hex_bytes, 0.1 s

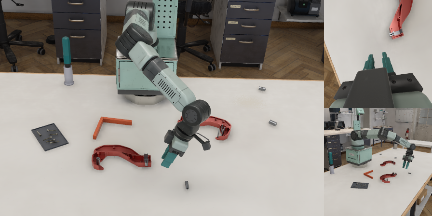R 66 998 1161, -38 93 2, 5 0 100, 26. Camera 1091, 3 56 83, 100 -5 0

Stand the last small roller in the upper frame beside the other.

7BB7EA7E189984D69FC0E
